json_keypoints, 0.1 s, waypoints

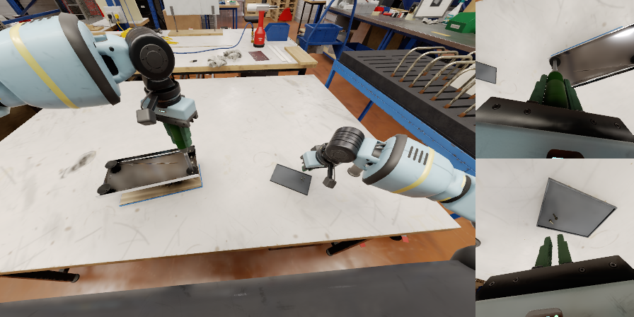R 537 -297 62, 36 1 -93, -4 100 0, 12. L 530 124 240, -1 0 -100, 40 92 -1, 31. Base. Camera 194 -6 541, 65 -5 -76, -8 -100 0
{"right": {"points": [494.5, -299.0, 173.9, 537.9, -313.4, 61.8, 536.8, -281.3, 61.8]}, "left": {"points": [530.6, 124.0, 359.9, 540.1, 146.7, 239.8, 519.8, 100.4, 240.0]}, "base": [0.0, 0.0, 0.000]}

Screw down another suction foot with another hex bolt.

{"right": {"points": [494.7, -298.9, 173.9, 538.0, -312.8, 61.6, 536.7, -280.7, 61.7]}, "left": {"points": [531.8, 125.1, 357.1, 535.5, 134.2, 237.0, 526.9, 115.1, 237.1]}, "base": [-0.1, -0.1, 0.000]}
